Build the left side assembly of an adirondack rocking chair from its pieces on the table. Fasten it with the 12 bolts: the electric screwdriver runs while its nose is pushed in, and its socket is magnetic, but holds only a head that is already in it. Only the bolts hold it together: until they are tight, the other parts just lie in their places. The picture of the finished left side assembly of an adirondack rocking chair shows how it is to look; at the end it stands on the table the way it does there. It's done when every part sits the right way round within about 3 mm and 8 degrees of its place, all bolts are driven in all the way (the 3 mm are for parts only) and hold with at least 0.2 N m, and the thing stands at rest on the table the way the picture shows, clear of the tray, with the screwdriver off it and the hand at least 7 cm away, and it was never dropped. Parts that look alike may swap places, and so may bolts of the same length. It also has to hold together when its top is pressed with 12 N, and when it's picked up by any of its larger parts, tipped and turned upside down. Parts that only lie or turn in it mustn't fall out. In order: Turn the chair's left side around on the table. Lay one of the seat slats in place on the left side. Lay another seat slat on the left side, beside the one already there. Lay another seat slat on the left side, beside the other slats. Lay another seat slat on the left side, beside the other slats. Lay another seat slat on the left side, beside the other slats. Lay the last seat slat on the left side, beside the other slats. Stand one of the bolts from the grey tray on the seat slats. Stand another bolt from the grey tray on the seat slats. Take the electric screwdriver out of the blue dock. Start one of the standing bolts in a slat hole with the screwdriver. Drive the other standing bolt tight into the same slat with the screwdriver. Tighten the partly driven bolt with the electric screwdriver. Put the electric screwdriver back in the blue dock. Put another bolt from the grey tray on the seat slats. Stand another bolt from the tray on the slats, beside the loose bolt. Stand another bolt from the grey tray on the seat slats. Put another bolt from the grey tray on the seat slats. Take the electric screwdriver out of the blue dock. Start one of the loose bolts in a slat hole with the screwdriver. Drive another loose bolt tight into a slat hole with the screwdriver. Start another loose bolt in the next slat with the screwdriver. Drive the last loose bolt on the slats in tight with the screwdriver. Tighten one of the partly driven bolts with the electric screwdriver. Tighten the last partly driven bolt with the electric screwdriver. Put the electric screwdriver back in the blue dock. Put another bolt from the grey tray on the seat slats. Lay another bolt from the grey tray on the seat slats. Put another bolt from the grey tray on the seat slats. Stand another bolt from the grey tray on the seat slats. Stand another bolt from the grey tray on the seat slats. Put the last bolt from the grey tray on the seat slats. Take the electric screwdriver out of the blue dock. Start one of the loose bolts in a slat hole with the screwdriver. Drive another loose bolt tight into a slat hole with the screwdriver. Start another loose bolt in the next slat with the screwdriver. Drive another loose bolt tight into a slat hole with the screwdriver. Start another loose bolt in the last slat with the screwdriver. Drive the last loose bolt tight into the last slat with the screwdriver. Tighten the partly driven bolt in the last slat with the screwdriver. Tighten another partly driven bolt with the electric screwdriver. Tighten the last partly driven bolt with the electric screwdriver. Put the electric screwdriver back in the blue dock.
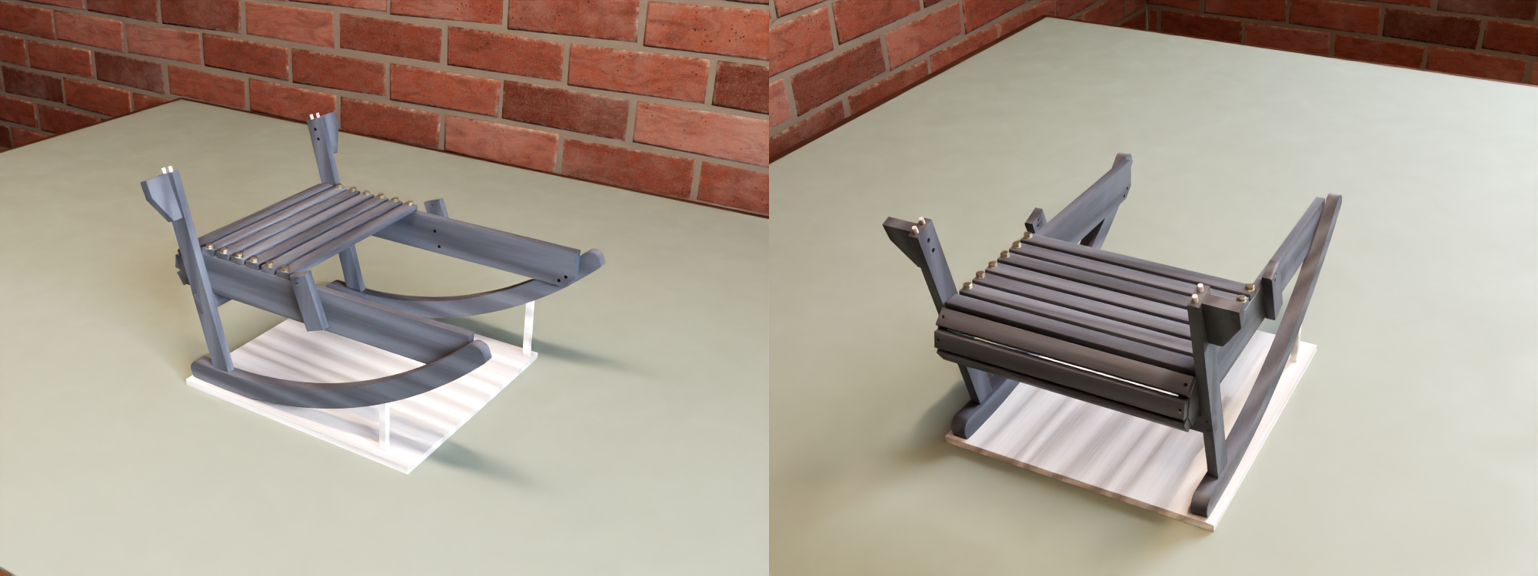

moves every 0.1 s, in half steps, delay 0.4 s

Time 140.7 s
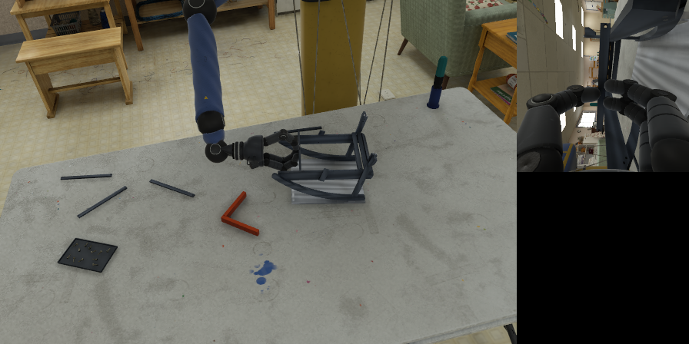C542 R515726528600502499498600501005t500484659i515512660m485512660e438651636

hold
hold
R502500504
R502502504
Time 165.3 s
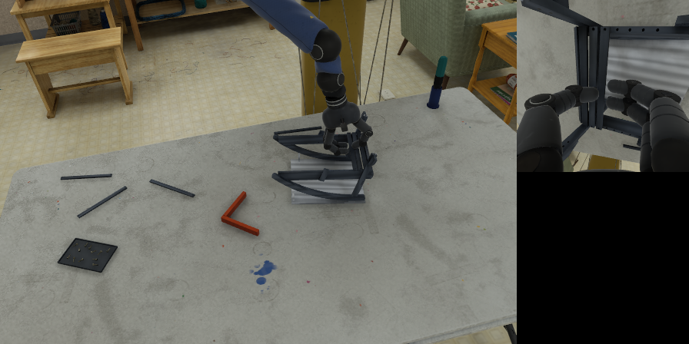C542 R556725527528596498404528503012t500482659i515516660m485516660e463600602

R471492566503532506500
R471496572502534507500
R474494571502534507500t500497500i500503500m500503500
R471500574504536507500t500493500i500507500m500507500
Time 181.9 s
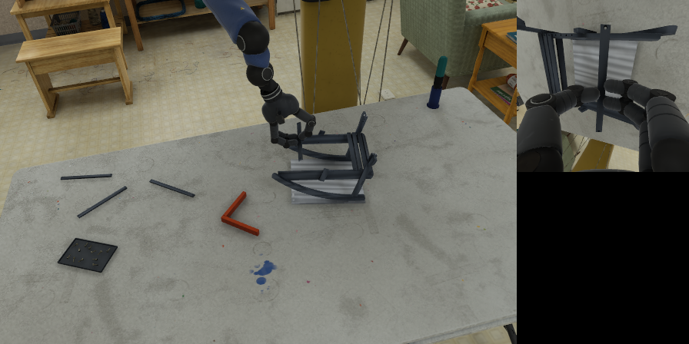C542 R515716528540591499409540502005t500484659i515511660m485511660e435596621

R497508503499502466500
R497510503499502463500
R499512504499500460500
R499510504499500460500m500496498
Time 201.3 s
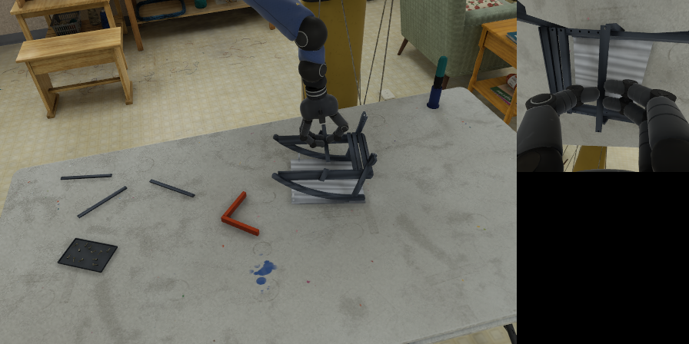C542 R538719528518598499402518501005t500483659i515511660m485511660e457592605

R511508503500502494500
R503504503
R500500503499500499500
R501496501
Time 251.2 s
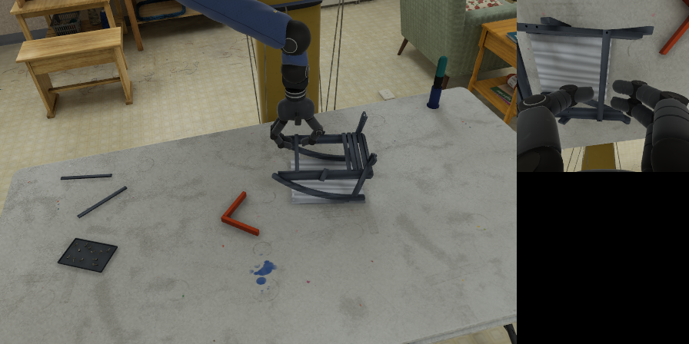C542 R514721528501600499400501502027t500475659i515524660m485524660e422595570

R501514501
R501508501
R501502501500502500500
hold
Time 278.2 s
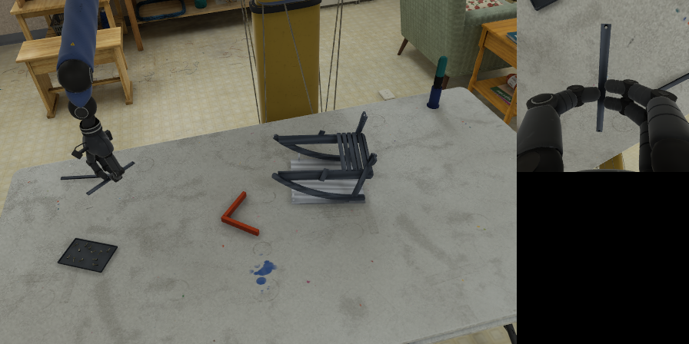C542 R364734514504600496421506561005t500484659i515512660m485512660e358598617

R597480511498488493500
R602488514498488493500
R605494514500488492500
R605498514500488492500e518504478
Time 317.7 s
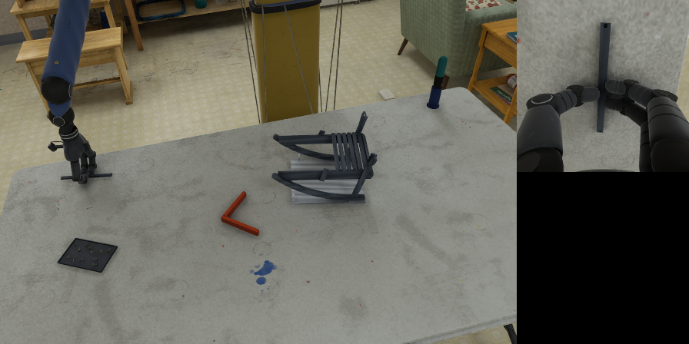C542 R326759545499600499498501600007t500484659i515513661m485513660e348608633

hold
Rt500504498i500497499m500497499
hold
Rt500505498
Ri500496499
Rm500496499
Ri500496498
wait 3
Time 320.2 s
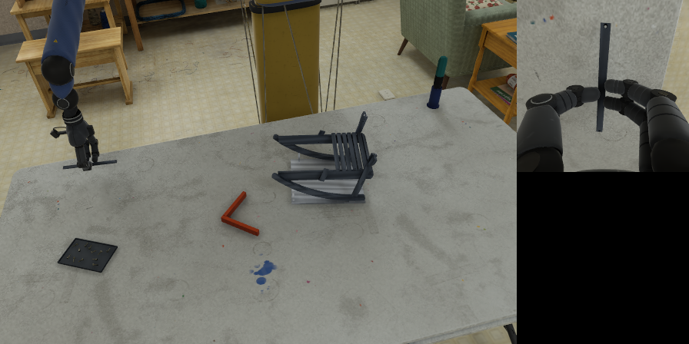C542 R334744544499600495487505599005t500484659i515512660m485512660e343600641

R576440498497478497500
R585456495498478496500m500496498
R592472493497480494500
R599484494497480494500e509496479
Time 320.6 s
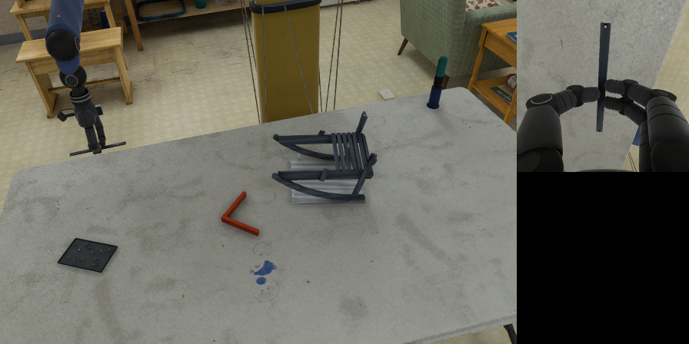C542 R350724543502600490469510595005t500484659i515512660m485512660e339595649

R603492496497478494500
R605496494496478493500
R603500493496478493500
R605498494497478494500
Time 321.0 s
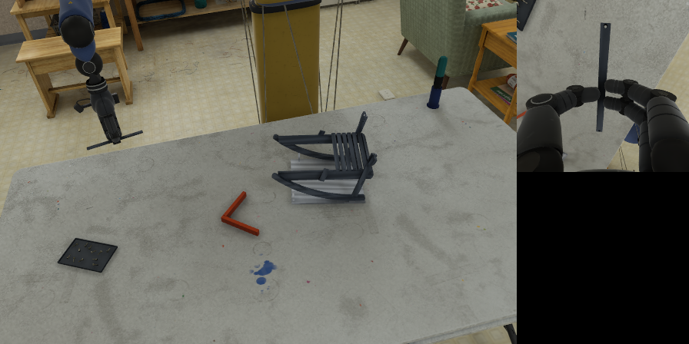C542 R368716541506599488455513588005t500484659i515512660m485512660e339594650

R605498497497478494500
R605496497496478493500e519502463
R603494496496480493500
R603492496497480494500
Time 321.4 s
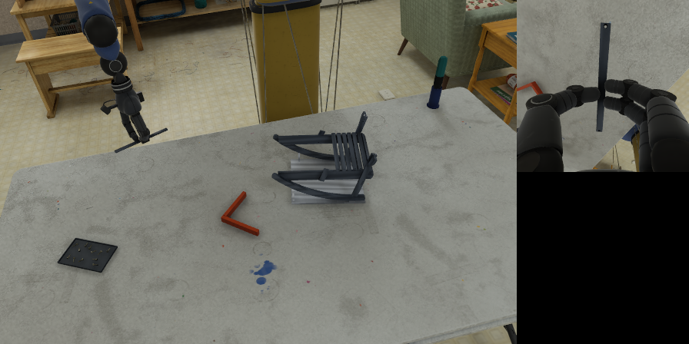C542 R391716538511598487441517579005t500484659i515512660m485512660e341594644

R606496496497478494500
R605496494494478495500
R602494494494478495500e528506455
R600494496497478494500
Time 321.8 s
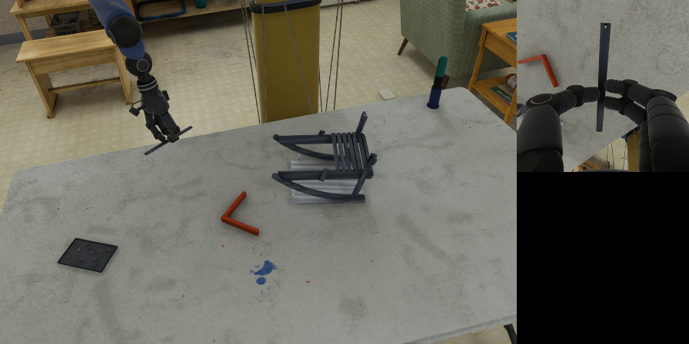C542 R414716537517598487430522568005t500484659i515512660m485512660e345595636

R602494494497478494500
R602496497496480493500
R603498499496478493500
R605496497496478496500
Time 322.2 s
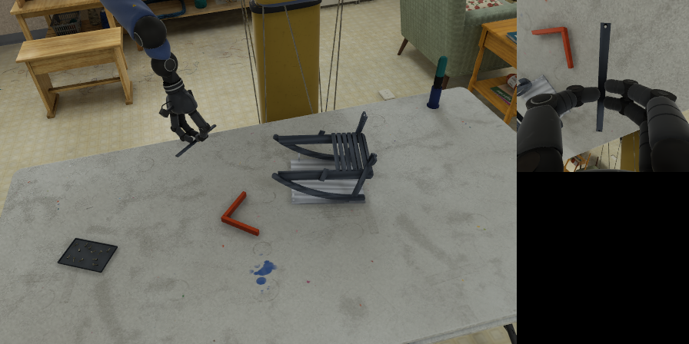C542 R437716534523597487420526554005t500484659i515512660m485512660e351597626

R606496496496478496500e548506446
R606496498496480493500
R606494498496480493500
R605494497497478494500
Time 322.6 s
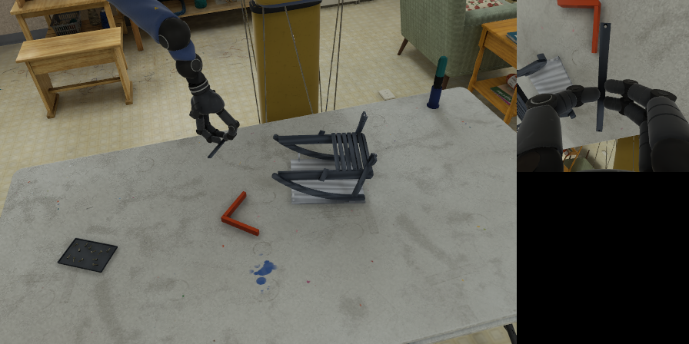C542 R456716533528595488414530542005t500484659i515512660m485512660e359599615

R605496494497478494500
R603500493498480493500m500496497e562510452
R597500493498480493500
R586498496497482494500
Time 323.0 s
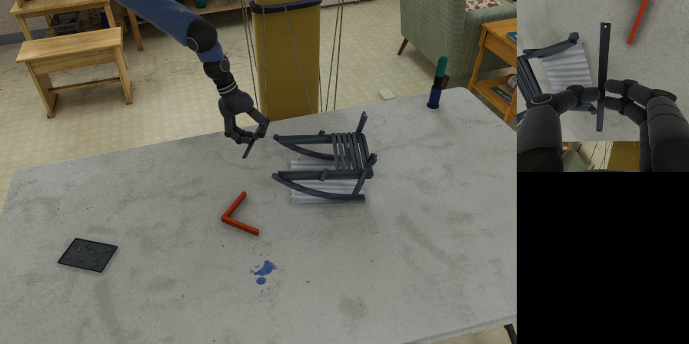C542 R482715531533594491410535525005t500484659i515512660m485512660e370601603

R571500498498486496500i500497499
R552496497498488496500m500496498
R537496499500492497500
R521496501
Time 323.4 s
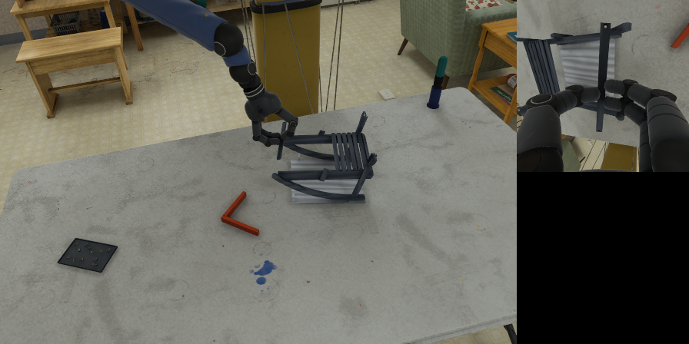C542 R504716529538592496408539510005t500484659i515511660m485512660e384602591

hold
R501498501499500499500
hold
hold
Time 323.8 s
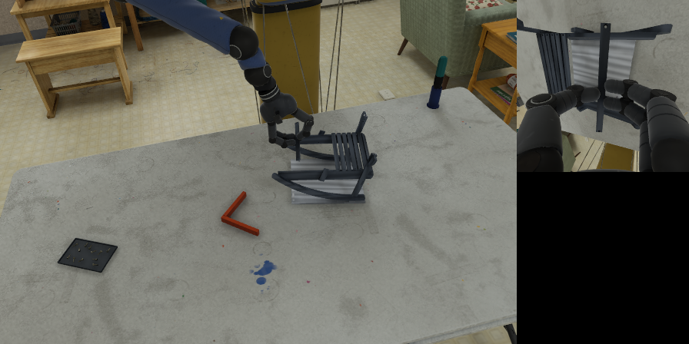C542 R515716528541591498409541503005t500484659i515511660m485512660e392604586

R502496504
hold
hold
hold
hold
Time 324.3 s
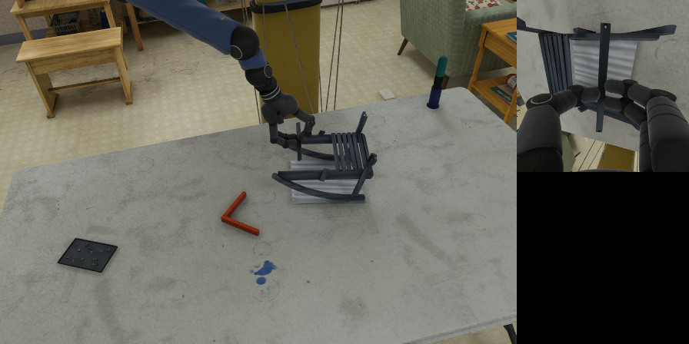C542 R515716528541591498409541502005t500484659i515511660m485512660e393605585

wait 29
R501498501500500497500
R501500501500500492500
R499504501500500483500
R497504503501500476500
R497506503501500467500m500497498
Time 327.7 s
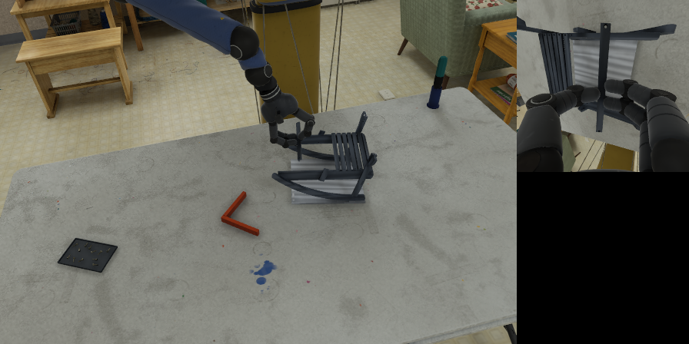C542 R515716528541591498409542502005t500484659i515511660m485512660e393605585

R500510503499500463500
R497512503499500460500
R499510501500500459500
R499510501500500459500
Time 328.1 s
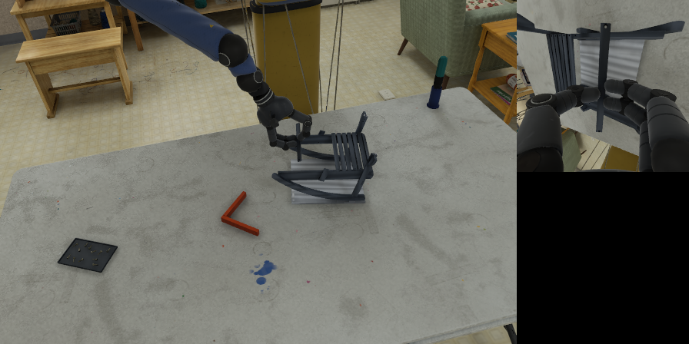C542 R515717528553585498416553503005t500484659i515512660m485512660e387608590

R499510501497500459500e475548535
R499512501497502459500
R500512500500502459500i500496498
R500512503500500459500
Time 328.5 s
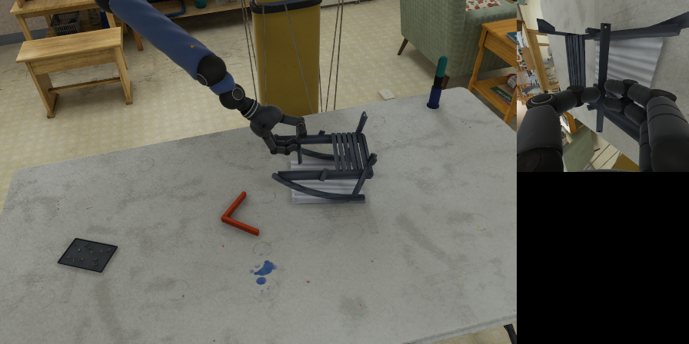C542 R515719528572569499431572502005t500484659i515512660m485512660e378617599

R500514503499500458500
R501514501499502458500
R502516504499502460500
R502514504499502463500
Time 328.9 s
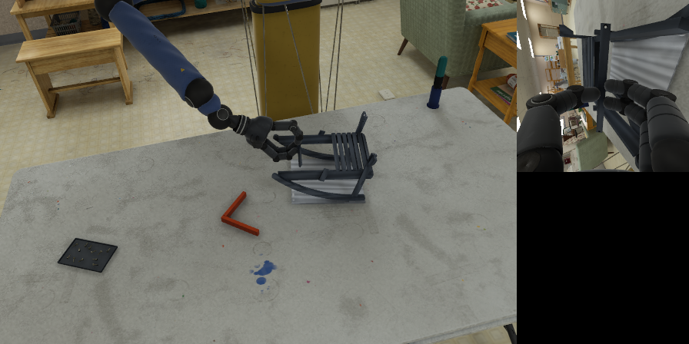C542 R515722528590543498457590502005t500484659i515512660m485512660e375627606

R502512504501502467500
R502510504501502476500
R503506503498500484500
R501500501498500490500
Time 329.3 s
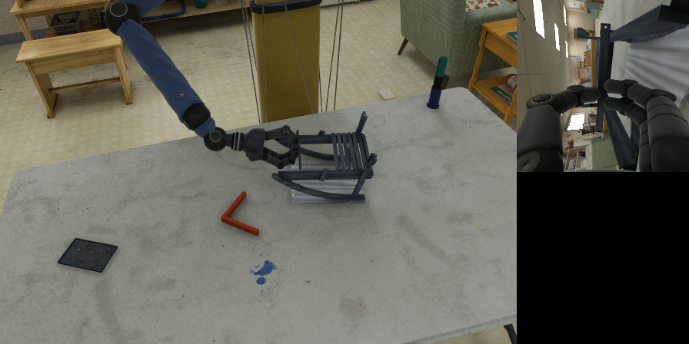C542 R515725528599515498485599501005t500484659i515512660m485512660e377642611

hold
hold
Rm500497499
hold
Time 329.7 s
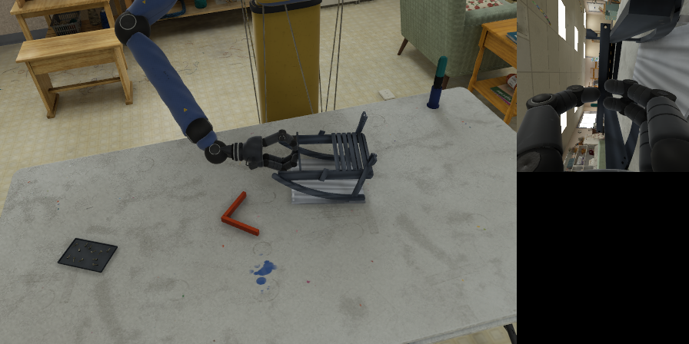C542 R515726528600500498500600500005t500484659i515512660m485512660e381654614

hold
R503500503
R503502503
R501504501
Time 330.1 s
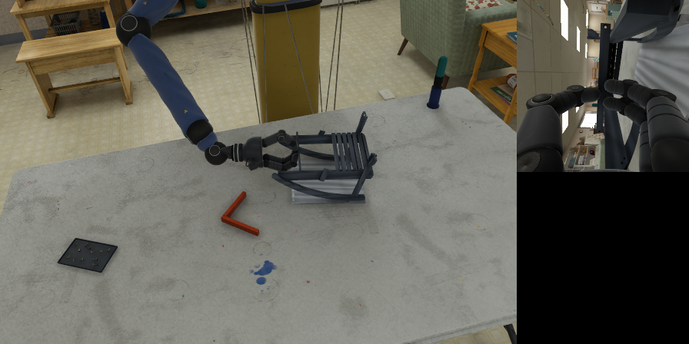C542 R514726528600499498501600500005t500484659i515512660m485512660e382655615

R501504501
R503504503
hold
hold
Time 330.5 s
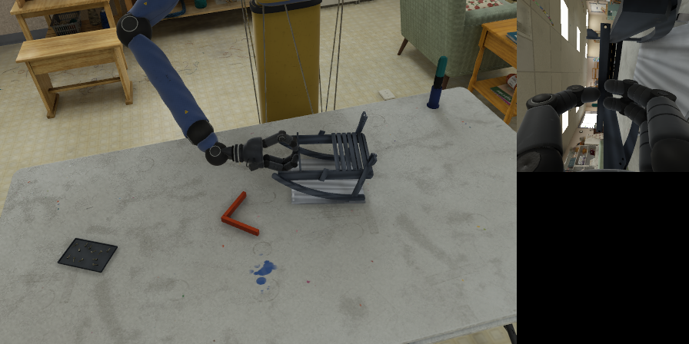C542 R515727528600499498501600500005t500484659i515512660m485512660e382656615

hold
Rt500506496
hold
hold
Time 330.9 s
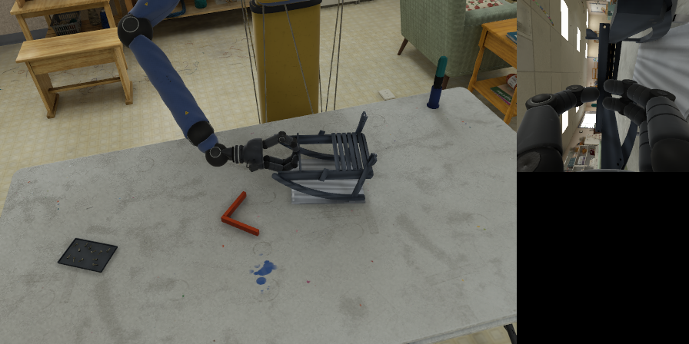C542 R515728528600499497501600500005t500483659i515510660m485511660e383656615

Rt500506497i500498499m500499500
Rt500503499i500499500
R500502503t500499500i500501500m500501500
R500502503501502501500t500498500i500502500m500502500
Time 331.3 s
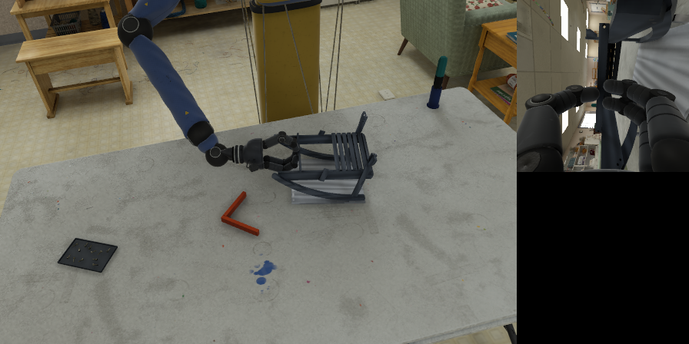C542 R515728528600499498501600500005t500483659i515510660m485510659e383656615

hold
hold
Rt500501499
R499498504
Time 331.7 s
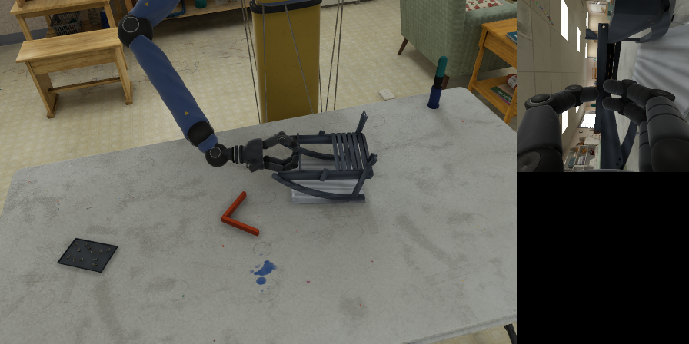C542 R515728528600499497501600500007t500481660i515510660m485510660e383656615

R497498503
R496498502t500502499
R496496502
R493496502
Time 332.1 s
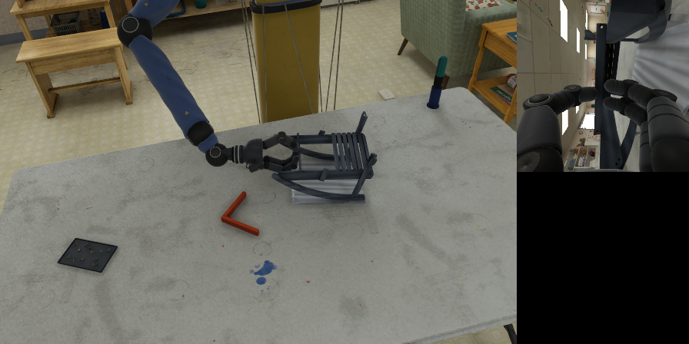C542 R515729528600499497501600501009t500480660i515512660m485512660e382656615

R493498502
R490498502t500502499
R487496502t500500499i500502500m500502500
R484492502499500504500t500492500i500512500m500511500
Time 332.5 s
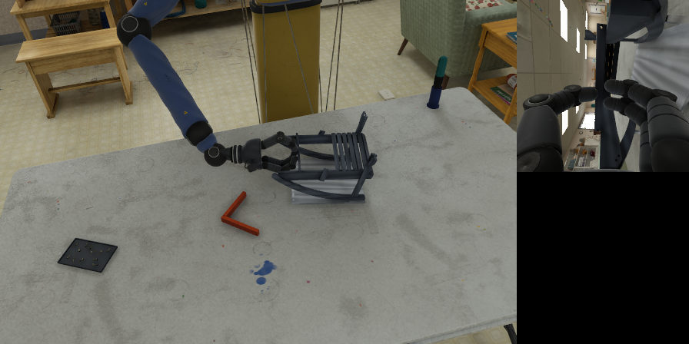C542 R513728528600499497501600501009t500480659i515512660m485512660e382656615

R483488503499500507500t500493500
R480482503499500516500
R480480503499498524500
R484474502499498530500i500501500
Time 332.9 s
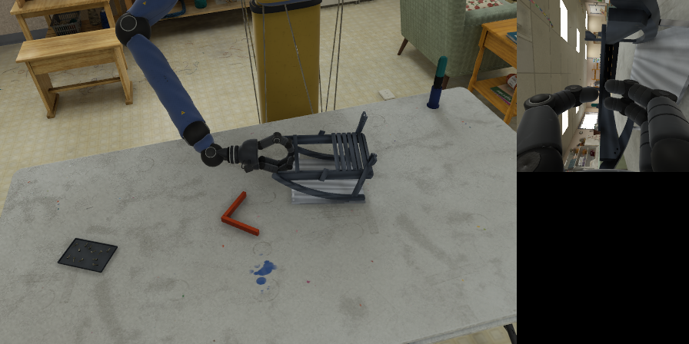C542 R511729528600500497500600501008t500482659i515512660m485512660e381656616

R487476505501500537500
R490476505501500540500
R499480504500498538500
R506486503501498540500
